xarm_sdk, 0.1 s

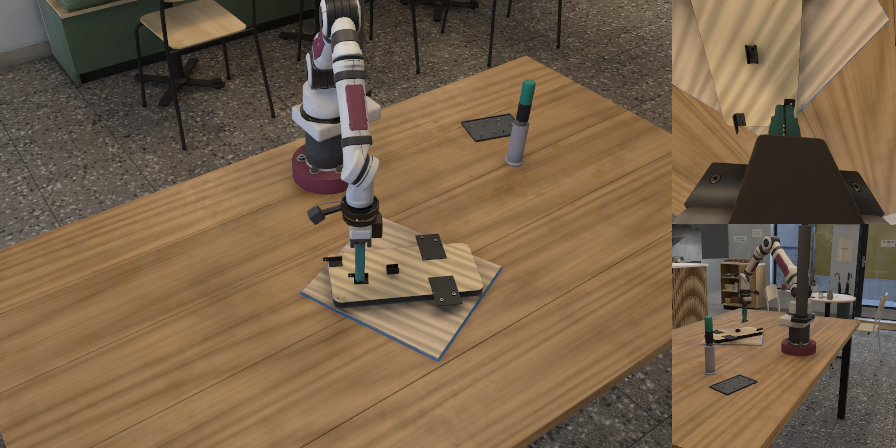R 395 -179 80, 4 -1 -100, 84 -54 3, 1. Camera 1183 -754 1045, -63 42 -65, 55 83 0
arm.set_servo_cartesian([395.4, -179.3, 79.5, 178.0, -0.9, 57.6])
arm.set_gripper_position(15)

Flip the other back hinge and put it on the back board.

arm.set_servo_cartesian([383.5, -210.0, 67.2, 177.6, -0.4, 61.9])
arm.set_gripper_position(2)
